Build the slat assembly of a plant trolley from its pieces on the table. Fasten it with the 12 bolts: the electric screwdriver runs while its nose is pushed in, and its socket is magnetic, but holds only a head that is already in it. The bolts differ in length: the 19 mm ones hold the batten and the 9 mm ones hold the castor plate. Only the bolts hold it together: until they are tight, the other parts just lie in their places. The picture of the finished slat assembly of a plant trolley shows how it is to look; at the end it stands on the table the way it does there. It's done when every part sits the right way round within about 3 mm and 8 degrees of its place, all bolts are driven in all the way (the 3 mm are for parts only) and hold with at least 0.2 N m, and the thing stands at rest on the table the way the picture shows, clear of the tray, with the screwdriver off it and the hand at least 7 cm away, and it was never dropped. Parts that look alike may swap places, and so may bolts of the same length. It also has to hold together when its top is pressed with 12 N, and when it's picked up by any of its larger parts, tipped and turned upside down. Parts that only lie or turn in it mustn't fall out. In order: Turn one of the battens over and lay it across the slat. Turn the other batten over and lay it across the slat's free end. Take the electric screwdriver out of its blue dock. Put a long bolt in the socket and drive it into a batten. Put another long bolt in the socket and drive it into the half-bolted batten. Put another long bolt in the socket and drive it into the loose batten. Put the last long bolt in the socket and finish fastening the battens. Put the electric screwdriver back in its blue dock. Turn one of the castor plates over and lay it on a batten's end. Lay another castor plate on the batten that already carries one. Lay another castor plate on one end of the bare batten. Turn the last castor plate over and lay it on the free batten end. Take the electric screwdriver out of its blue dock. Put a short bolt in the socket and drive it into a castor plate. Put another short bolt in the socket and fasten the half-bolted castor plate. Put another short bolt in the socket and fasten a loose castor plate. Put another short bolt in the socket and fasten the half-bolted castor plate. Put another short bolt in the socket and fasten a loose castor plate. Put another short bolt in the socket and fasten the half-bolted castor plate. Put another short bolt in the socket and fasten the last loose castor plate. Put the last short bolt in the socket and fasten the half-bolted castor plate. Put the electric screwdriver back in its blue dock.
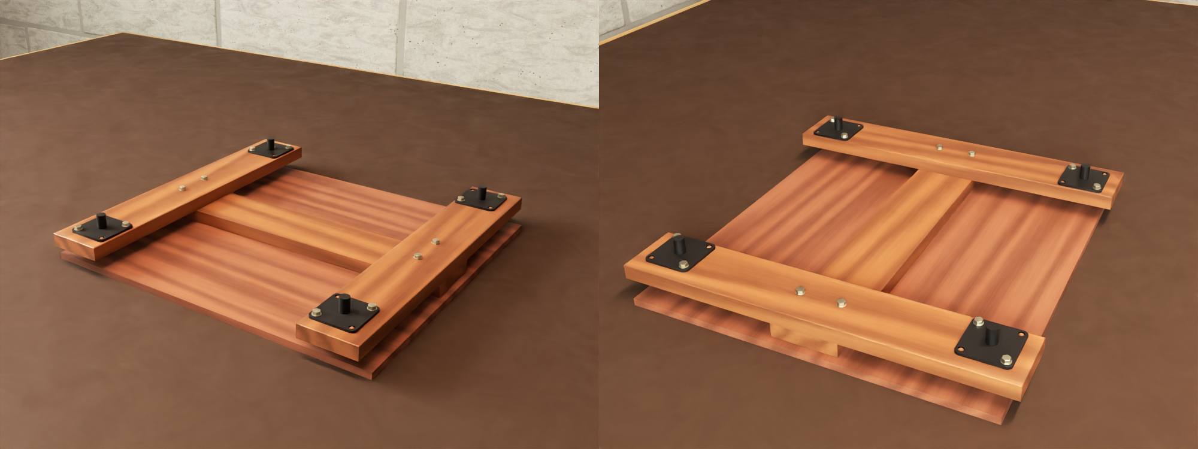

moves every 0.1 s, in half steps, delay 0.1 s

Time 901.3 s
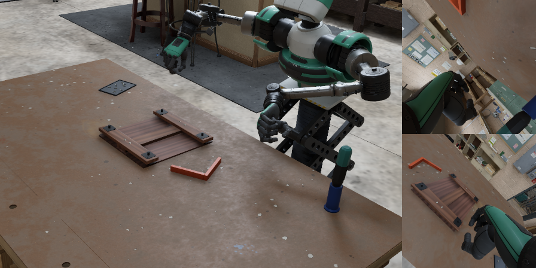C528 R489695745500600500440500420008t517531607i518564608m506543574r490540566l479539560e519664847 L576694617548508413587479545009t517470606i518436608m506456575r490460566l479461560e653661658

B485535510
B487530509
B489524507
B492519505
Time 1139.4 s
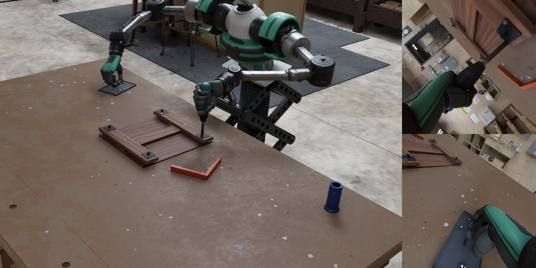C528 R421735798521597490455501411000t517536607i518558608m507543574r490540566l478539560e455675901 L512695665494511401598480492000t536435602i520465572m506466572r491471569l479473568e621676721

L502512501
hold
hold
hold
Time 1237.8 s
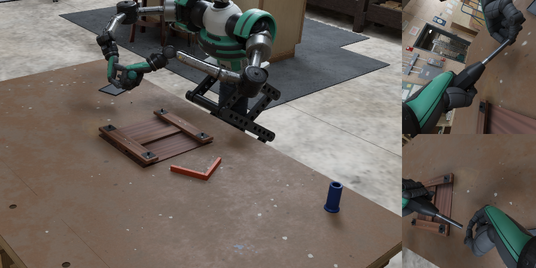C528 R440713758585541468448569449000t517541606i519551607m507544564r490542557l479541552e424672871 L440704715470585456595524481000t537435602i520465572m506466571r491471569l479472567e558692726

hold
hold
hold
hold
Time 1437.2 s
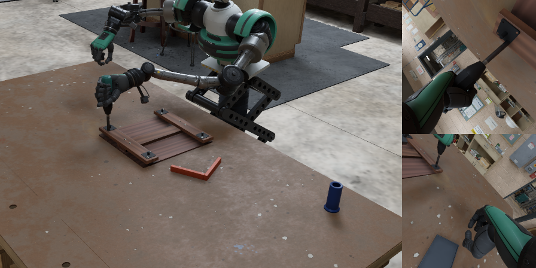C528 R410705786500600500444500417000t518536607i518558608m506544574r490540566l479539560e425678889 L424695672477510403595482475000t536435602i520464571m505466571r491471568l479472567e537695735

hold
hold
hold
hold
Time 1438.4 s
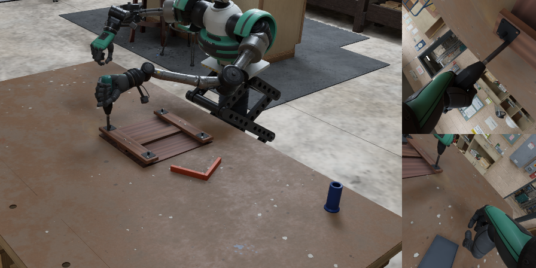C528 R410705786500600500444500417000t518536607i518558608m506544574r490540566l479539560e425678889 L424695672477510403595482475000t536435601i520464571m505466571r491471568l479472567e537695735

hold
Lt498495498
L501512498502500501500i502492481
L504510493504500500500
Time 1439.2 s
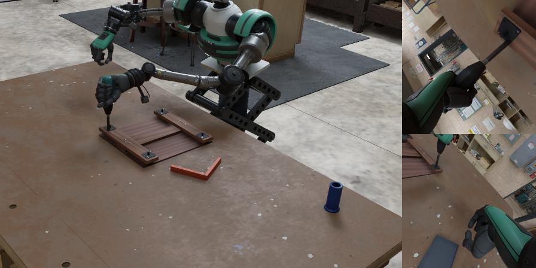C528 R410705786500600500444500417000t518536607i518558608m506544574r490540566l479539560e425678889 L425695671477514404596485475000t536435602i520464571m505466571r491471568l479472567e538695734

L509510482516500505500
L509512482516500505500
L509512482516500505500
L509512482516500505500
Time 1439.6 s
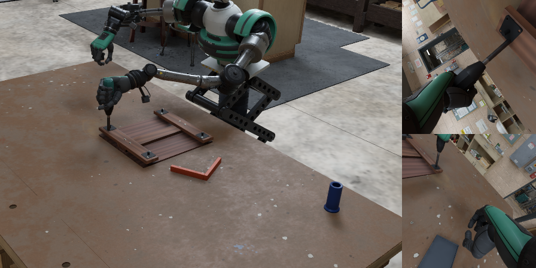C528 R410705785500600500444500417000t518536607i518558608m506544574r490540566l479539560e425678889 L426697667476523406596491474000t536435602i520464571m506466571r491471568l479472567e538694733

L509512482516500505500r498489483
L509512482516500505500t497494496m500489486
L508510484513500505500
L505506487511502504500
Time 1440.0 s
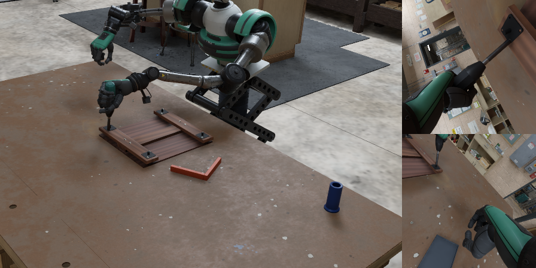C528 R410705785500600500444500417000t518536607i518558608m506544574r490540566l479539560e425678889 L428699663476533409596498474000t536435602i520464571m506466571r491471568l479472567e538692733

L505504487511502504500r499489483
L504500486511500504500
L505492487511500504500
L503482490510502503500t498495497
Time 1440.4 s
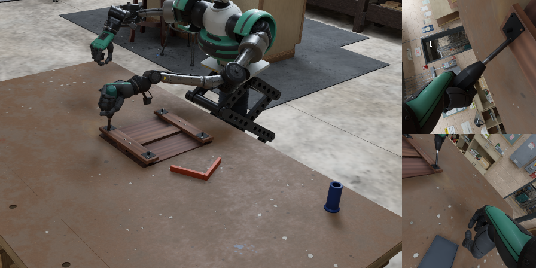C528 R410705785500600500444500417000t518536607i518558608m506544574r490540566l479539560e425678889 L429701660474540412596504474000t536435602i520464571m506466571r491471568l479472567e538691732

L503482495
Ll498488480
L501496503502500501500
R500500500 L501498503m500489485
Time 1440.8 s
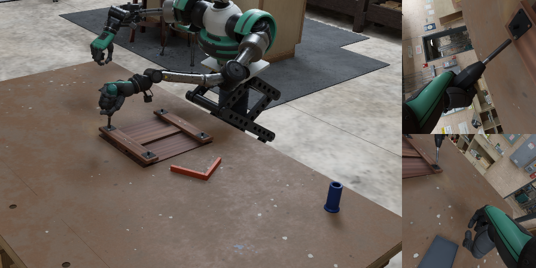C528 R410705785500600500444500417000t518536607i518558608m506544574r490540566l479539560e425678889 L429699659473543414596507473000t536435602i520464571m506466571r491471568l479472567e538689732

hold
hold
hold
L502496501503500499500
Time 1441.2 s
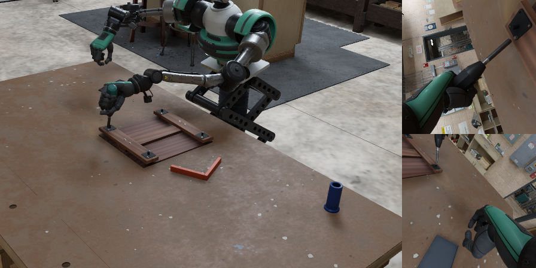C528 R410705785500600500444500417000t518536607i518558608m506544574r490540566l479539560e425678888 L429699659473543414596507473000t536435602i520464571m506466571r491471568l479472567e538689732

hold
hold
Li501491482
hold
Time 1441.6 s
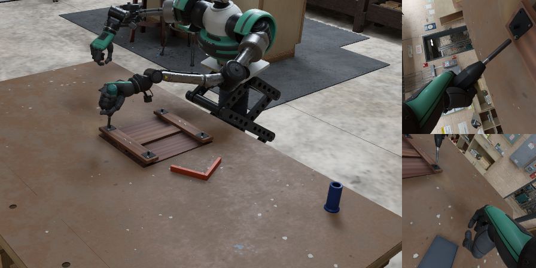C528 R410705785500600500444500417000t518536607i518558608m506544574r490540566l479539560e425678888 L429699659473543414596507473000t536435602i520464571m506466571r491471568l479472567e538689732

hold
hold
hold
hold
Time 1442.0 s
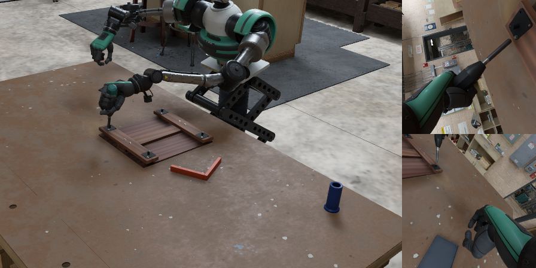C528 R410705785500600500444500417000t518536607i518558608m506544574r490540566l479539560e425678888 L429699659473543414596507473000t536435602i520464571m506466571r491471568l479472567e538689732

hold
hold
Lm499490485
hold
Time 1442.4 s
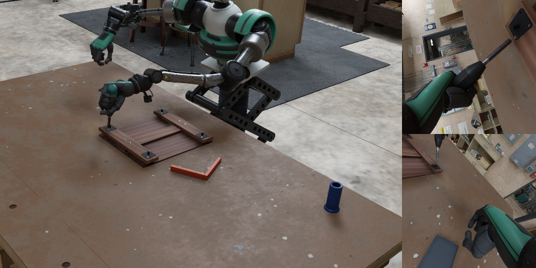C528 R410705785500600500444500417000t518536607i518558608m506544574r490540566l479539560e425678888 L429699659473543414596507473000t536435602i520464571m506466571r491471568l479472567e538689732

hold
hold
hold
hold
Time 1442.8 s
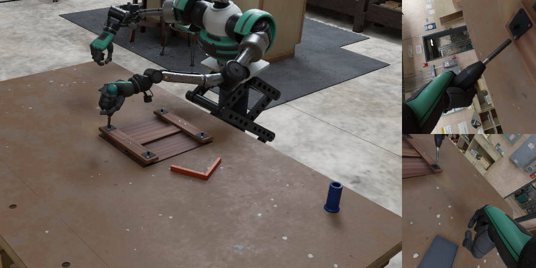C528 R410705785500600500444500417000t518536607i518558608m506544574r490540566l479539560e425678888 L429699659473543414596507473000t536435602i520464571m505466571r491471568l479472567e538689732

hold
hold
hold
Ll499487480
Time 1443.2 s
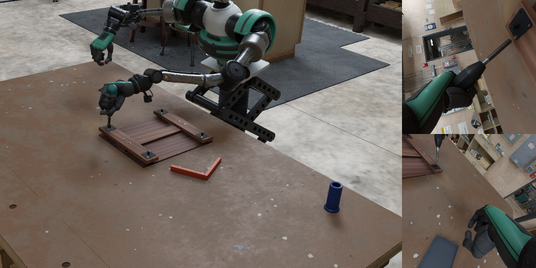C528 R410705785500600500444500417000t518536607i518558608m506544574r490540566l479539560e425678888 L429699659473543414596507473000t536435602i520464571m505466571r491471568l479472567e538689732

Li502492482
Lm500490485
hold
Lt497495498
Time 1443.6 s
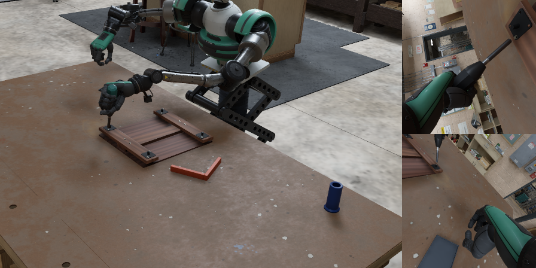C528 R410705785500600500444500417000t518536607i518558608m506544574r490540566l479539560e425678888 L429699659473543414596507473000t536435602i520464571m505466571r491471568l479472567e538689732

hold
hold
hold
hold
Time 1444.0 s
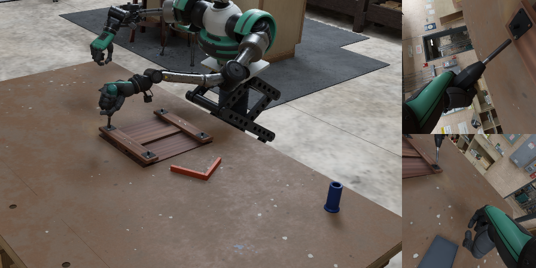C528 R410705785500600500444500417000t518536607i518558608m506544574r490540566l479539560e425678888 L429699659473543414596507473000t536435602i520464571m505466571r491471568l479472567e538689732

Ll498488480
Lt498494496
hold
hold
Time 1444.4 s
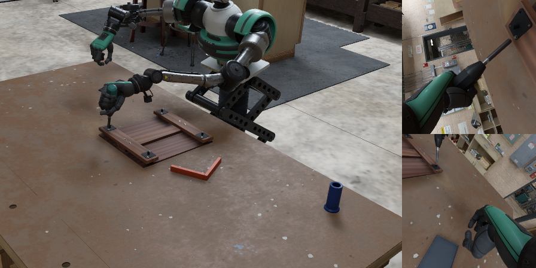C528 R410705785500600500444500417000t518536607i518558608m506544574r490540566l479539560e425678888 L429699659473543414596507473000t536435602i520464571m505466571r491471568l479472567e538689732

hold
hold
hold
hold
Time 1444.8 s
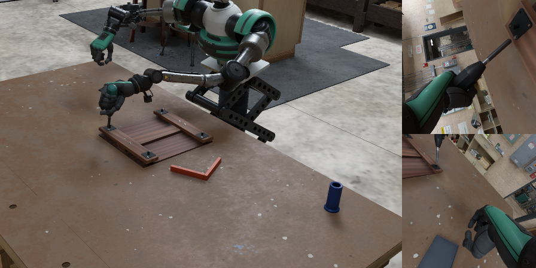C528 R410705785500600500444500417000t518536607i518558608m506544574r490540566l479539560e425678888 L429699659473543414596507473000t537435602i520464571m505466571r491471568l479472567e538689732

hold
Lm500490484
R508502498 L501486503
R522510490498498496500 L503462502
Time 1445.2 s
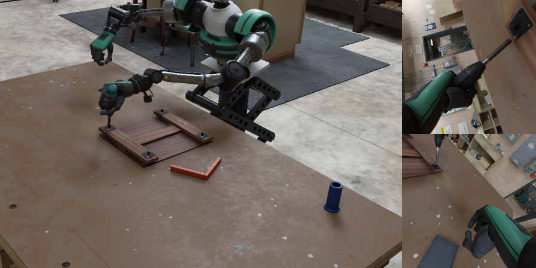C528 R410705785500600500444500417000t518536607i518558608m506544574r490540566l479539560e425678888 L429699659473543414596507473000t537435602i520464571m505466571r491471568l479472567e538689732

R538522483495496492500t500499500i500501500 L514438511498498499500
R552532475493496491500 L533430531495496497500
R562540470493494489500t500498500i500502500 L551440554490494494500
R569544467492494486500 L564456569486492492500e571516479
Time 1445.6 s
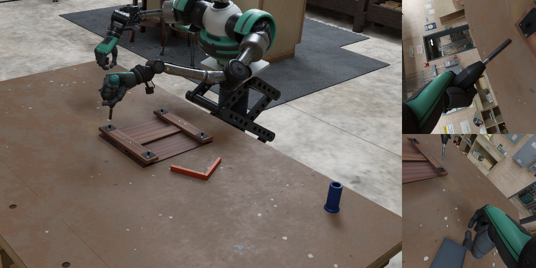C528 R417710782504600497446500416001t518535607i518559608m506544574r490540566l479539560e426681887 L432689661474541413596506474000t537435602i520464571m506466571r491471568l479472566e542688730

R571542468491494488500t500498500 L570468574485492491500
R569540467491494488500 L571476575485492491500
R557540471493496489500i500501500e505520484 L573476576485490491500i501491482
R540540480495496492500 L576478579486490489500
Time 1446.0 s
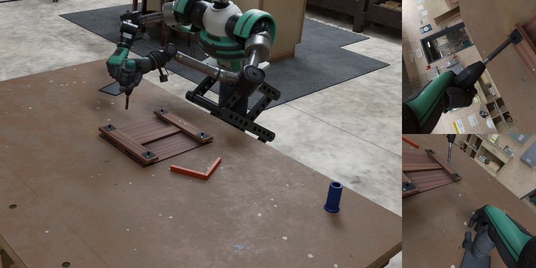C528 R431719774514599492450500414003t518533606i518560608m506544574r490540566l479539560e427687883 L446682676480532407598498478000t537435602i520464571m506466571r491471568l479472566e557692726

R521536489496498495500 L578476580486490489500t497495497
R509534496 L576476579483490490500
R503524499 L575476573483490490500m500489485
R500512500 L573480565485490491500
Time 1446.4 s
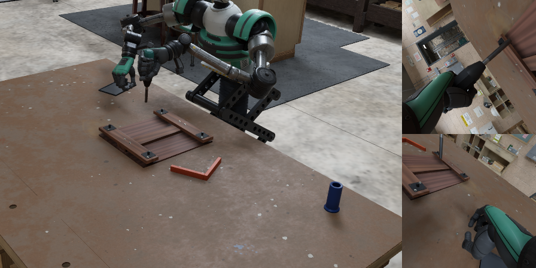C528 R437726771518598490451500413004t518533607i518561608m506544574r490540566l479539560e428691882 L460677691486522403598490484000t536435602i520464571m506466571r491471568l479472566e568692725

L566482554488490493500
L549488543492492493500
L529492529496494495500
R499498502 L513496513
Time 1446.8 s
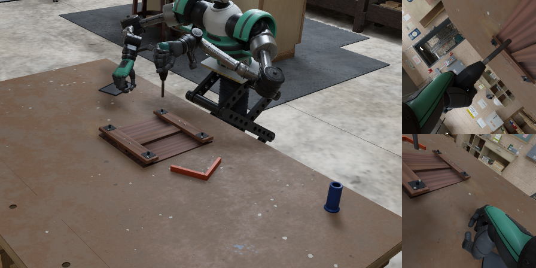C528 R437729771518598490451500413004t518533607i518561608m506544574r490540566l479539560e428691882 L475673705493511401598483491000t536435602i520464571m506466571r491471568l479472566e575691725

hold
L502498501m499489485
hold
hold
hold
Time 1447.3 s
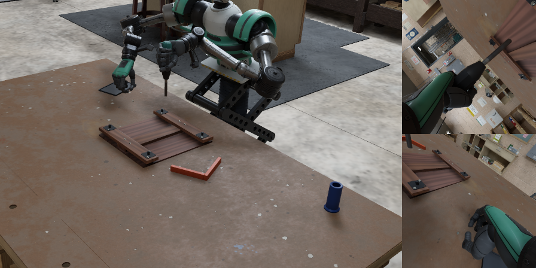C528 R437729771518598490451500413004t518533607i518561608m506544574r490540566l479539560e428691882 L477673706494510401598482493000t536435602i520464571m505466571r491471568l479472566e575691725

Ll499487481
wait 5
R510508499 Li502492482
R523522497
R526536495 Lm500489485
R514542497 Ll498488481
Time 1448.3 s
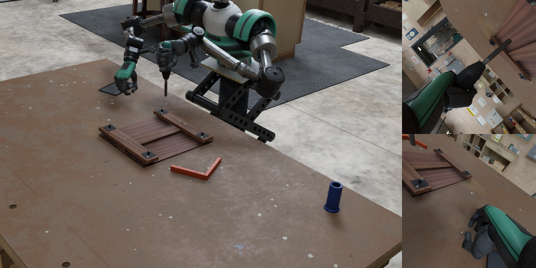C528 R439731771518598490451500413004t518533607i518561608m506544574r490540566l479539560e428692881 L477673706495510401598482493000t536435602i520464571m505466571r491471568l479472567e575691725

R504538500
R501528503
R502516501 L500496500500500500500
R502506501
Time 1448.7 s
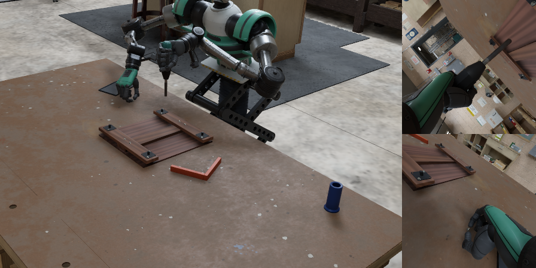C528 R441739770518598490451500413004t518533607i518561608m506544574r490540566l479539560e430696881 L477673706495510401598482493000t536435602i520464571m505466571r491471568l479472567e575691725

L502498501
hold
Lt498496498
Ri499500500
Rt500505500i500495500
hold
Rt500504500i501495500
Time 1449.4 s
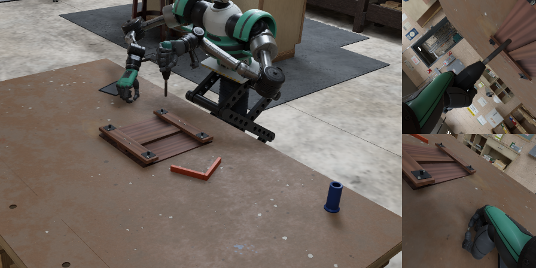C528 R441739770518598490451500413003t518534606i518560608m506544574r490540566l479539560e430696881 L477673706495509401598481493000t536435602i520464571m505466571r491471568l479472567e575691725

Ri501495500
Ri501495500
Rt500497499i500499499
Rt500500498i500498498m500500498r500500498l500501498 Lr498489484
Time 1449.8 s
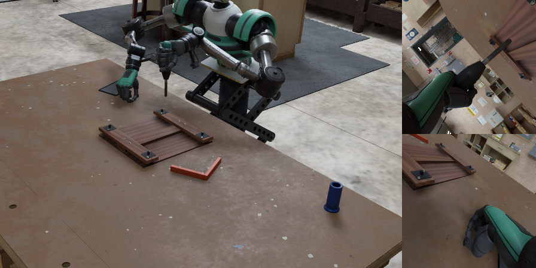C528 R441739770518598490451500413000t518538606i519555609m506544574r490540566l479539560e430696881 L477673706495509401598481493000t536435602i520464571m505466571r491471568l479472567e575691725

Rt500502498m500500497r500500497l500500497
Ri500497499m500500497
Rm500500497r500500497l500500498 Ll499487480
Rt500503499m500500497r500500497l501501498 Lt498495497
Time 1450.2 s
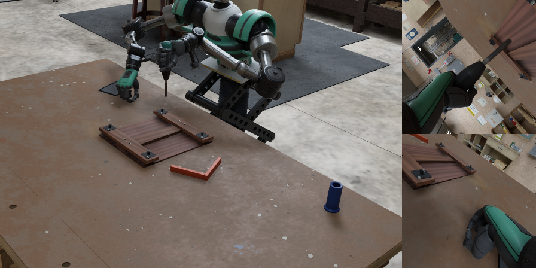C528 R441740770518598490451500413000t518537605i519553607m506544571r490540563l479539557e430696881 L477673706495509401598481493000t536435602i520464571m505466571r491471568l479472567e575691725

Rm500500497l501501498
Ri501497499m500500497r500500497l500501498
Rm500500497l500500498
R500496500m500500497r500501498l500501498 Lm500489486
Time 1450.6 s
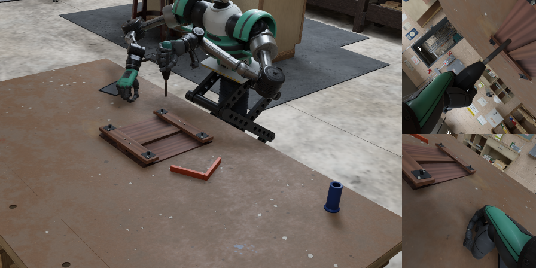C528 R441739770518598490451500413000t517537605i519553607m506544568r490540560l479540554e430696881 L477673706495509401598481493000t536435602i520464571m505466571r491471568l479472567e575691725

R500492500t501504499m500501498 Ll498488480
R500486500r500501499l500501499
R502484501r500501499 Lr499489483
R502488501i500496498
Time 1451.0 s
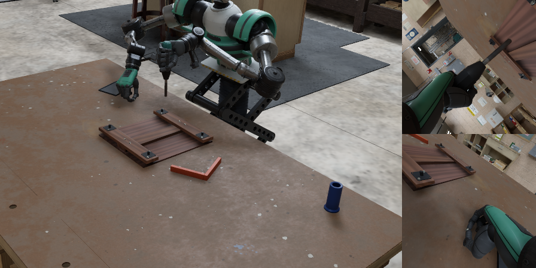C528 R441738770518598490451500413000t518538606i520553608m506545565r490541558l479541552e430696881 L477673706495509401598481493000t536435602i520464571m506466571r491471568l479472566e575691725

hold
hold
Rt500503499
hold
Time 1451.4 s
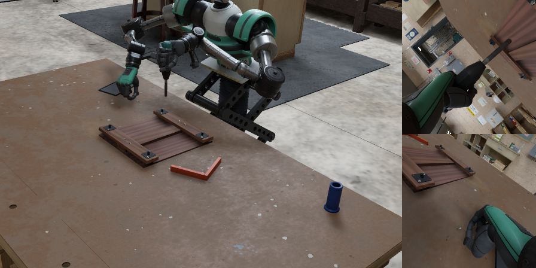C528 R441737770518598490451500413000t518539605i519551607m506545564r490542558l478541552e430695881 L477673706495509401598481493000t536435602i520464571m506466571r491471568l479472566e575691725

hold
R502492501
R500498500
R500502500
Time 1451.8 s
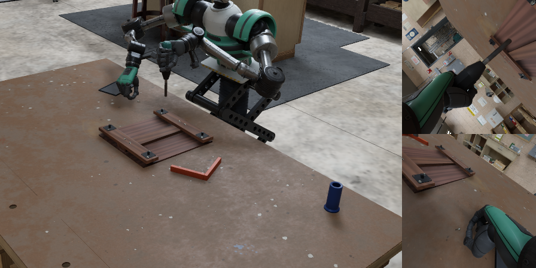C528 R441736770518598490451500413000t518539605i519551607m506545564r490542558l478541552e430695881 L477673706495509401598481493000t536435602i520464571m506466571r491471568l479472566e575691725

hold
hold
Lm499489485
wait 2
R500486500
R500472500 Li501491482
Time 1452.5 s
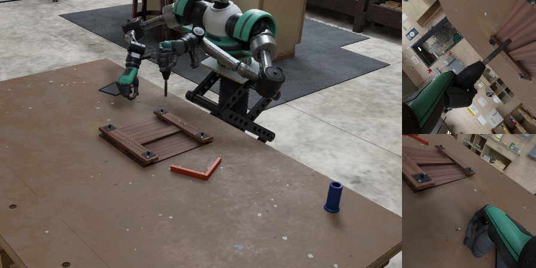C528 R441737770518598490451500413000t518539605i519551607m506545564r490542558l478541552e430695881 L477673706495509401598481493000t536435602i520464571m505466571r491471568l479472566e575691725

R492464505i500499499m500500502r500500501l501499501
R481466512t500500501i500502500m500501504r500500503l501498503
R475474515t500497501i499506501m500499505r500497505l501498506 Lt497496497
R475482515i499506501m500499507r500499507
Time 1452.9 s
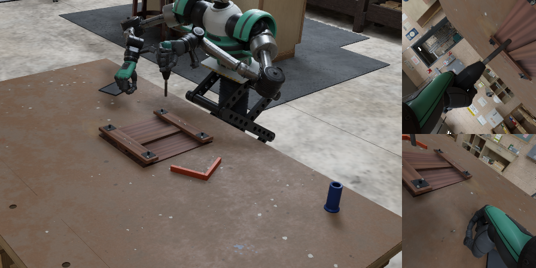C528 R439730771518598490451500413000t518539606i519553607m507545567r490541560l479540554e429693882 L477673706495509401598481493000t536435602i520464571m505466571r491471568l479472566e575691725

R482490510m500498505
Rm500499504l500500502 Lm500490485l499487481
Rm500500502
hold
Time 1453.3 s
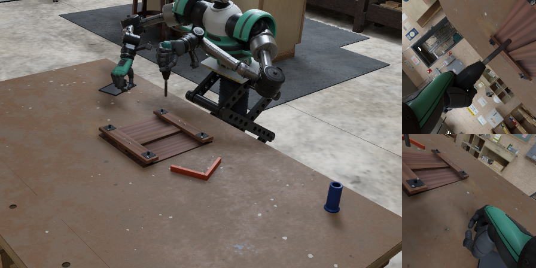C528 R435728773518598490451500413000t518537606i518558608m507543573r490540565l479539559e428691884 L477673706495509401598481493000t536434601i520464571m505466571r491471568l479472567e575691725

R502498501
hold
Lt498496499
hold
hold
hold
Ll498488481
hold
hold
hold
Lt498495497i502492482
hold
hold
hold
hold
hold
Lt498495496
hold
hold
hold
hold
hold
Ll499487480
Lt498496498
hold
Lr499489484
hold
Ll498488480
Lt497496498
hold
hold
hold
hold
hold
hold
hold
hold
Lt498495498i501491482
hold
Lr498489483
Lm500490484
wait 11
Lm500489485
Ll499487481
hold
Li502491482
Lr499489484
hold
hold
hold
Ll498488481
hold
Lt498495496
hold
hold
hold
hold
hold
Lt497496498m499489485
hold
hold
hold
Lt498496498
Lr499489483
Lt498496499
hold
hold
hold
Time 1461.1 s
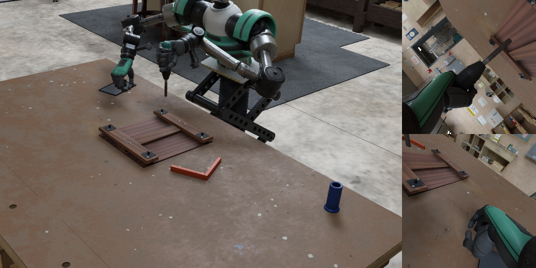C528 R436728773518598490451500413000t518536606i518558608m507543574r490541566l479539559e428691884 L477673706495509401598481493000t536435602i520464571m505466571r491471568l479472567e575691725

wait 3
Lt497495497
Lm500489485
R500496500 Lr498489483
R502480497
R504462493500496500500 Lt498495497
R507464492500480500500 Ll499487480
R508480491500460500500
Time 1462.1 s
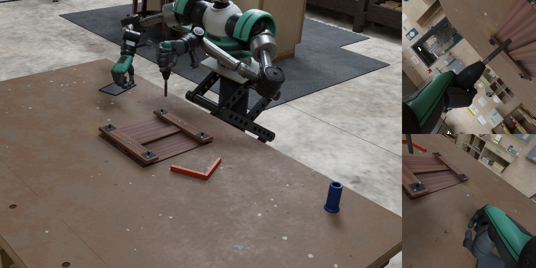C528 R436723772519598490453500412000t518536606i518558608m507543574r490541566l479539559e428690883 L477673706495509401598481493000t536435602i520464571m505466571r491471568l479472567e575691725

R512494488501450498500
R514498485499446497500
R515502483499446497500
R515504486499448497500e500500465 Li501491482l498488480
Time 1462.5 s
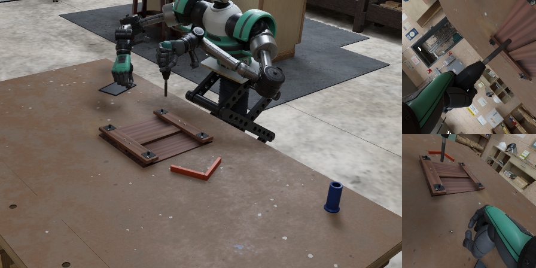C528 R438722770521598497483501401000t518536606i518558608m507543574r490541566l479539559e427690879 L477673706495509401598481493000t536435602i520464571m505466571r491471568l479472567e575691725

R515510490501458498500 Lt497495496
R512518496500470500500
R511528497500484500500
R505532499
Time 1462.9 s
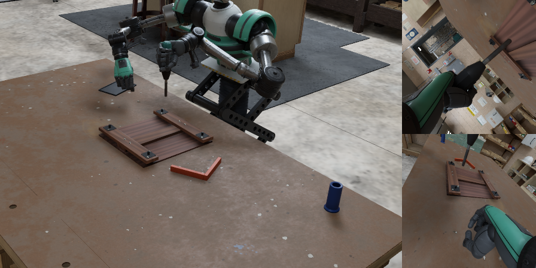C528 R441726768522597505515501401000t518536606i518558608m507543574r490541566l479539559e428690872 L477673706495509401598481493000t536434601i520464571m505466571r491471568l479472566e575691725

R501522498 Lt498496498
Lm500489486
R502500501
Lr499489483
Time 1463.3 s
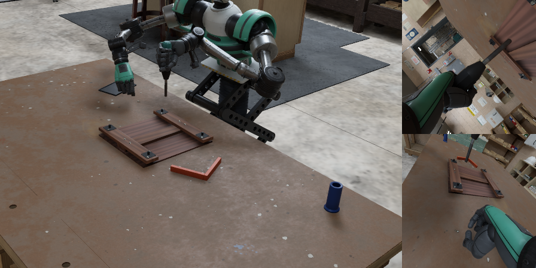C528 R442729767522597505516501401000t518536606i518558608m507543574r490541566l479539559e429692872 L477673706495509401598481493000t536434601i520464571m506466571r491471568l479472566e575691725

Lt498496498
hold
hold
Lt498496498
hold
hold
Lt498496498
hold
Li502491482
hold
hold
hold
Lm499490485
Ll499487481
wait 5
Ll498488481
hold
hold
hold
Lm500490485
hold
hold
hold
hold
R508500502
R522504506500504500500
